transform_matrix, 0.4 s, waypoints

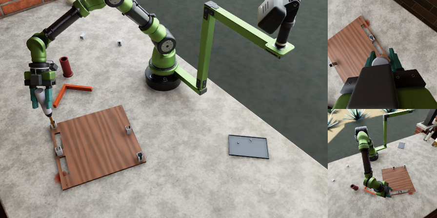R 542 -18 160, 37 44 -82, 77 -64 0, 39. Camera 659 857 970, -41 -54 -74, -79 61 0
matrix: 0.524 0.767 0.370 0.542 0.626 -0.641 0.444 -0.018 0.578 -0.001 -0.816 0.160; gripper: 0.039

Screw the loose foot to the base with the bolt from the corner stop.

matrix: 0.525 0.764 0.375 0.542 0.622 -0.645 0.444 -0.018 0.581 0.000 -0.814 0.159; gripper: 0.000
